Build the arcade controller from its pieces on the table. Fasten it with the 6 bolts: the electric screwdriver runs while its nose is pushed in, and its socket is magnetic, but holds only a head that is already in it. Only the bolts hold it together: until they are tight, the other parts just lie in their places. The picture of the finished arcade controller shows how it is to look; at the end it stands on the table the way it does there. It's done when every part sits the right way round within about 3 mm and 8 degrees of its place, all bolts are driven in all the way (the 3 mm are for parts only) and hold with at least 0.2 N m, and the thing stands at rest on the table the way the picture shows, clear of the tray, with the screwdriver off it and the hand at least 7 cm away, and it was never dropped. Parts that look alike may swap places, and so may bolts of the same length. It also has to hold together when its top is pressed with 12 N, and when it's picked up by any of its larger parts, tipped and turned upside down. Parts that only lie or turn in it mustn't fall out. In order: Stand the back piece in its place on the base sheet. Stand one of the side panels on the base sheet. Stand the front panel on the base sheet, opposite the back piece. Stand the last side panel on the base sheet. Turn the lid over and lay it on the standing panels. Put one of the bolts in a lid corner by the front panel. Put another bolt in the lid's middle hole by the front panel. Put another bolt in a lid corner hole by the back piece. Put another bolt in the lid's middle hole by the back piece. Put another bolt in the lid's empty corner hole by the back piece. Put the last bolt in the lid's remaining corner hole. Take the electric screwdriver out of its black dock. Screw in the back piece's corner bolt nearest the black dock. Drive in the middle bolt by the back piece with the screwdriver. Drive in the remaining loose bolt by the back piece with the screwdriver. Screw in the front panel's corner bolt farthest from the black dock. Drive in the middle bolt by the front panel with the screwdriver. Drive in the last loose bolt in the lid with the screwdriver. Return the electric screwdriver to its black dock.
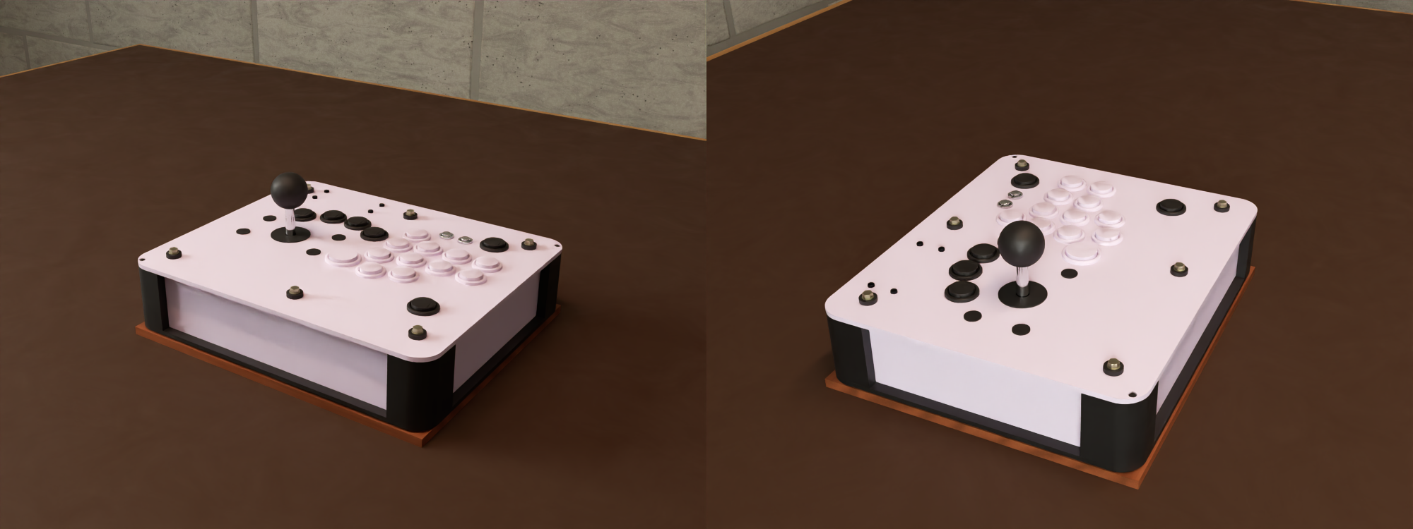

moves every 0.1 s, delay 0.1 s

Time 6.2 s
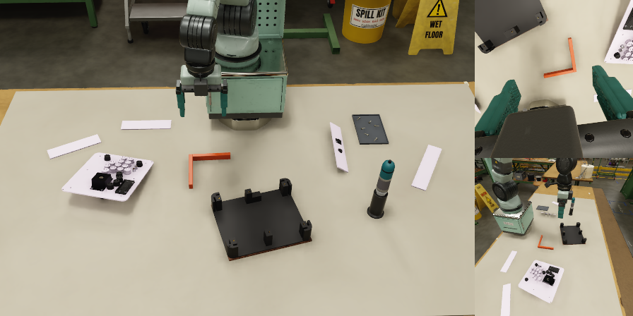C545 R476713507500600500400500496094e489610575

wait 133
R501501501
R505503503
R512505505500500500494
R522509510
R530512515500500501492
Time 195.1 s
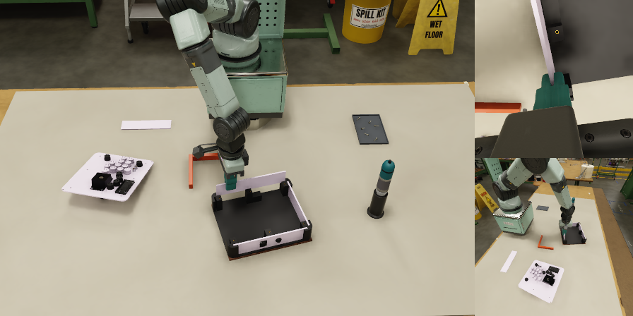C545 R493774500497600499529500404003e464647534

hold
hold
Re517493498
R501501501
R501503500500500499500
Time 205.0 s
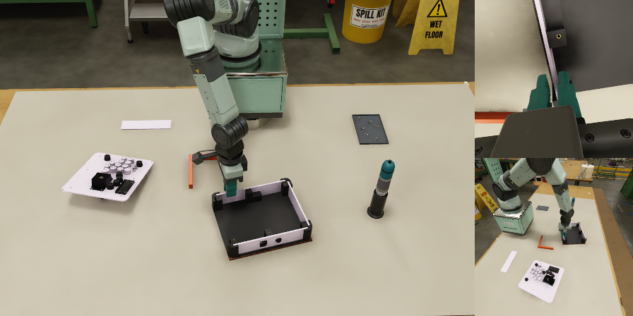C545 R492778500499600500529500404017e468648532

R474486510502501499500
R464491513502501498507
R456496517502502497500
R453500522502502497507
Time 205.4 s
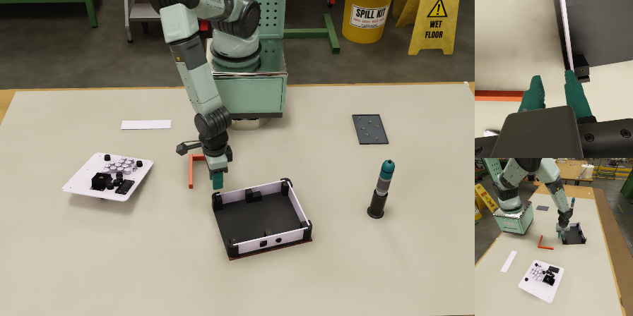C545 R478773505502600502527501404029e456645540

R452502525502502497500
R454503526501502497506
R454504529501503498500
R455505530500503498507
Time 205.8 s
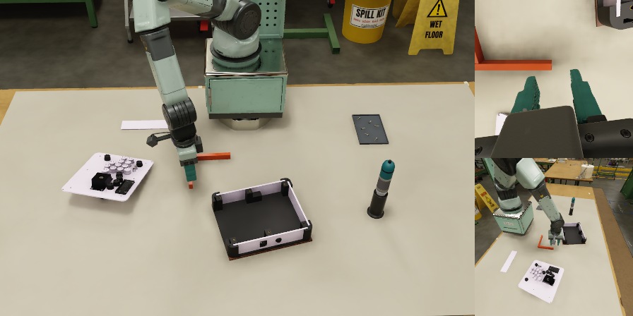C545 R458775517506600504524502403042e441645552

R456504531500503498500
R456504534499504499507
R459504536499504500500
R461505537499503500506
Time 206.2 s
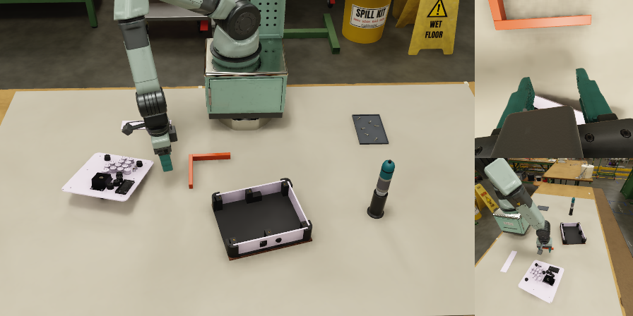C545 R443776528508600502519501402056e432645563

R463505539499503500500
R467505540499504500504
R466504544499504501500e486499538
R469503545499504502500
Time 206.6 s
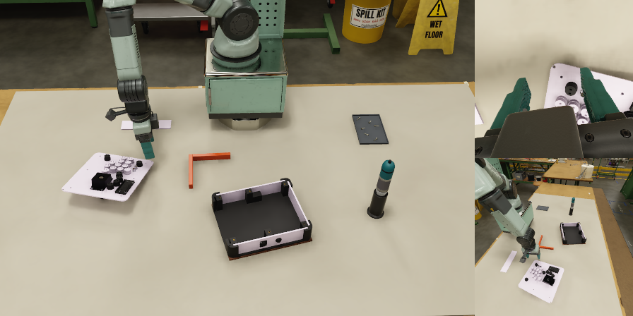C545 R426778547508600500514499401066e423646581

R471503548499504502500
R473503550499504503500
R477503551500503503500
R480503552501503503500
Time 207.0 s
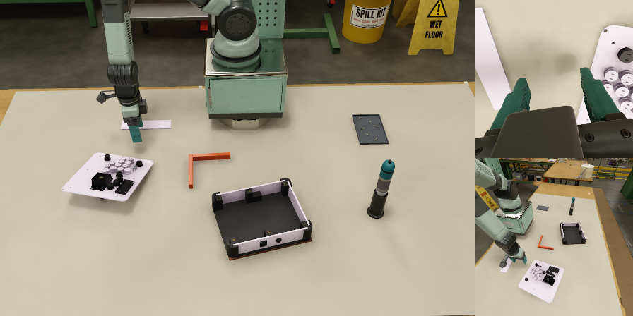C545 R415780567504600498509498400066e421644595

R484505547501504503500
R487506542501503503500
R491508531501502502500
R494509521
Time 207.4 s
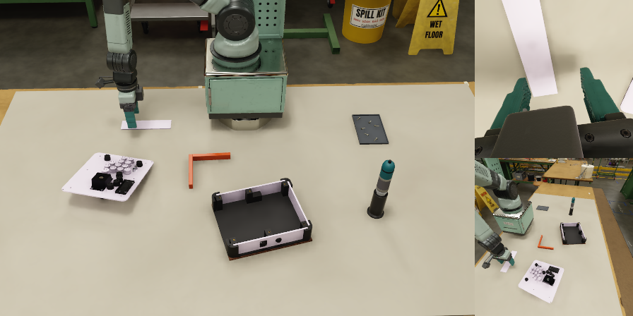C545 R409782585501600499505499400066e420644601

R496509510501501501500
R498507504
R500504500
hold
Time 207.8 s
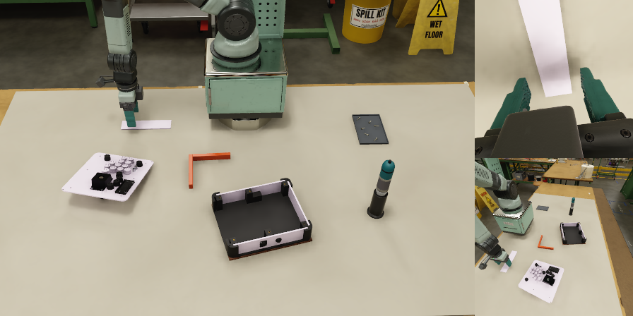C545 R409785587500600500504500400066e419646598

hold
hold
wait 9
R499502500
R499504500500500500503
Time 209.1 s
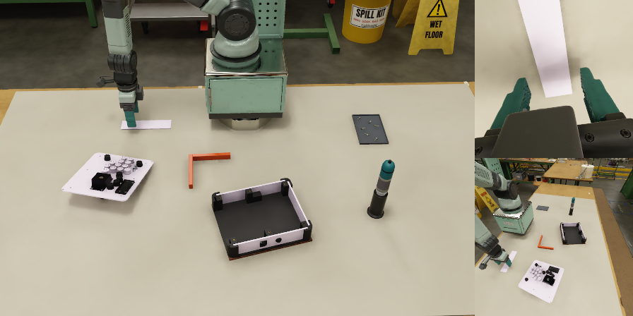C545 R409785587500600500504500400066e419646597

R500505500
R500505500500500500496
R500505500
R500505500500500500497
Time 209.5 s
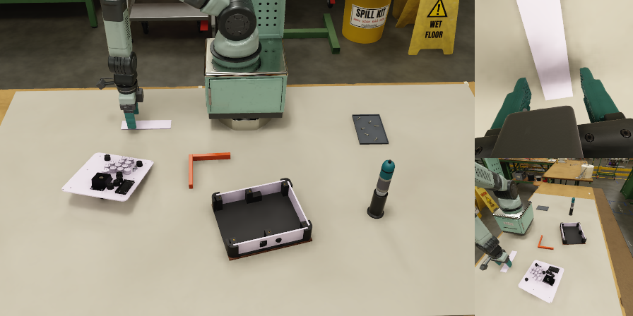C545 R408787587500600500504500400063e418648595

R499505500
R499505500
R500505500
R500505500
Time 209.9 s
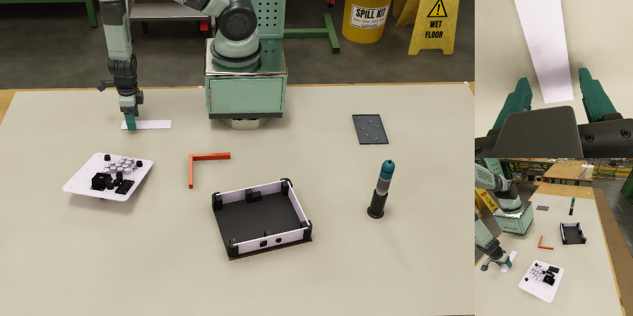C545 R408789587500600500504500400062e418649593

R500505500
R500504501500500500503
R500503500
R500503500
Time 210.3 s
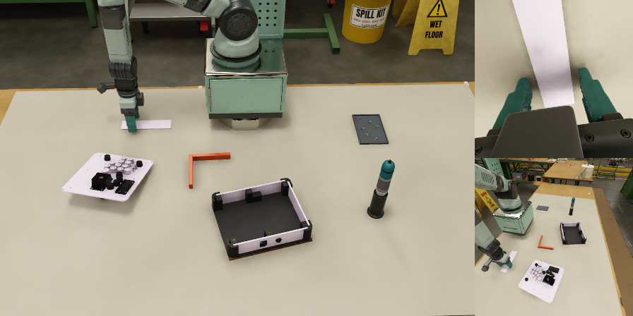C545 R408791587500600500504500400065e417651588

R500503500500500500495
R500503500
R500502500
R500502500
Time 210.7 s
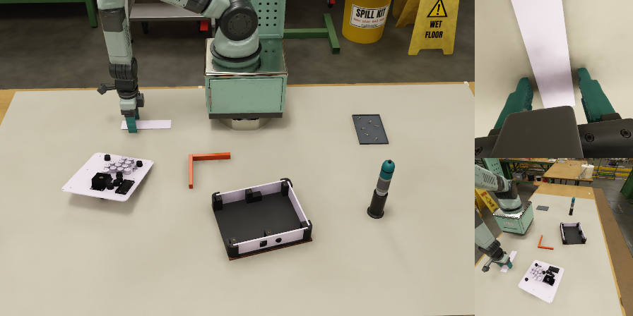C545 R408792587500600500504500400060e417652587

R500500500
hold
hold
hold
hold
